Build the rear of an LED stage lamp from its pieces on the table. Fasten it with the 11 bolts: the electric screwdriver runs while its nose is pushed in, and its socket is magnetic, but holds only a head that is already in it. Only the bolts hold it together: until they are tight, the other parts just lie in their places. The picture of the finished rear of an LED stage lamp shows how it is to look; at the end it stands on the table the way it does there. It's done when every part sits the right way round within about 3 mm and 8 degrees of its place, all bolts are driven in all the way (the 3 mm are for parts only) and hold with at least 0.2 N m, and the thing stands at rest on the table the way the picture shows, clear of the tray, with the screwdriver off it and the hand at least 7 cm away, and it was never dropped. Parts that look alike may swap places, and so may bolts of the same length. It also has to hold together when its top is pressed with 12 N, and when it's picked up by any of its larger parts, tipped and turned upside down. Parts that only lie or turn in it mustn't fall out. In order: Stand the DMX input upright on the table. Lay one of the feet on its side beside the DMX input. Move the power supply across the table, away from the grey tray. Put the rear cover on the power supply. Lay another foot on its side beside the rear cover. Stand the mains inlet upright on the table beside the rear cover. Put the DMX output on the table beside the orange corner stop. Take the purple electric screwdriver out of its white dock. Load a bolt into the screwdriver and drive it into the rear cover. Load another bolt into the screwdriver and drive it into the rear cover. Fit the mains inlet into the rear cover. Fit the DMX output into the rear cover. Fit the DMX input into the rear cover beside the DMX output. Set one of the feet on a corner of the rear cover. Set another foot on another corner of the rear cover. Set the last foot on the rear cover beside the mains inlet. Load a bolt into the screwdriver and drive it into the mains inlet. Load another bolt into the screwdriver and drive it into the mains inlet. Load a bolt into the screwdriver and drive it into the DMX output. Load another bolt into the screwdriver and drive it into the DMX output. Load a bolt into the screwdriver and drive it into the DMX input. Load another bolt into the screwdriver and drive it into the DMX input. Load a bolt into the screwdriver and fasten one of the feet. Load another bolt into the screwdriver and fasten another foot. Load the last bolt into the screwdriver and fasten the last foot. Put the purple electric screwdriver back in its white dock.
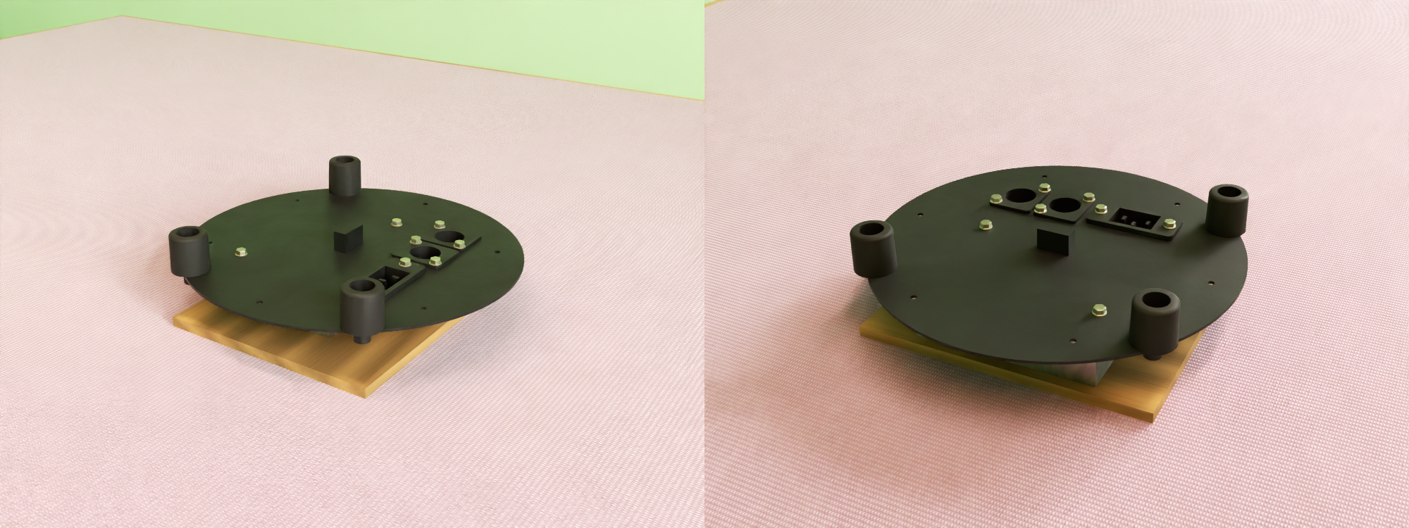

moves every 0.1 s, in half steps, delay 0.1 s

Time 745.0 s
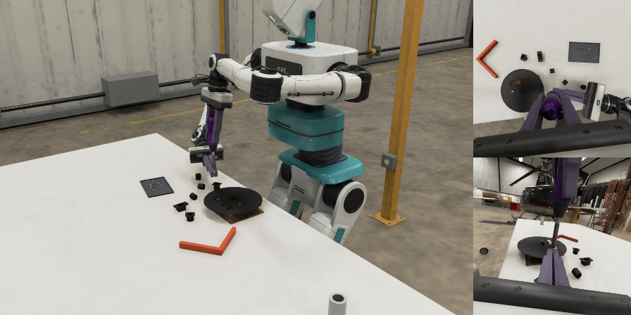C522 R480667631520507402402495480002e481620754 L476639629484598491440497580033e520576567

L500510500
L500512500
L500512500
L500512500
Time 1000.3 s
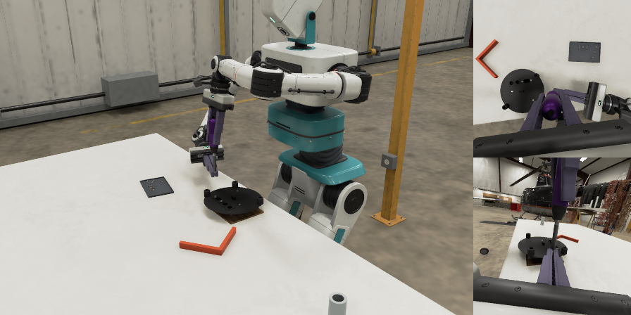C522 R481667631520506402402495480002e486625755 L477640630483598490441497580033e520573567

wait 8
R500500500500500500514
R500500500500500500510
hold
hold
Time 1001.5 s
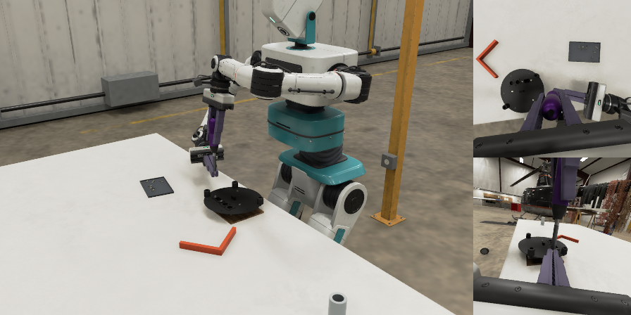C522 R481667631520506402402495480004e486625755 L477640630483598491441497580033e520573567

hold
hold
R500500502
R499502506
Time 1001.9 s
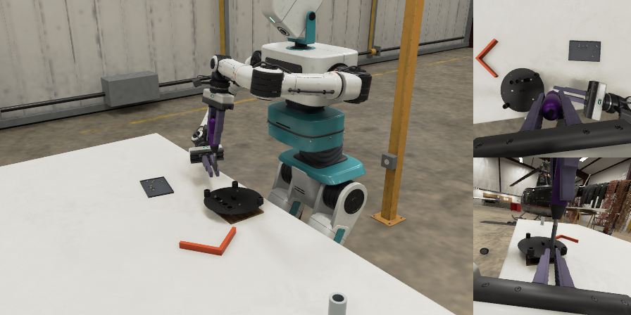C522 R481667632520506402402495480012e486625755 L477640630483598491441497580033e520573567

R499504512e499494504
R498506518
R496508518
R498504510
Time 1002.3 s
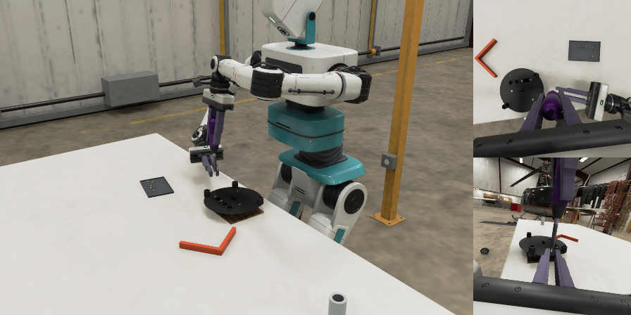C522 R480668635520506402402495480012e486624756 L477641630483598491441497580033e520573567

hold
hold
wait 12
R497500503500500498503 L501498494
R490502514503502495500 L506500477
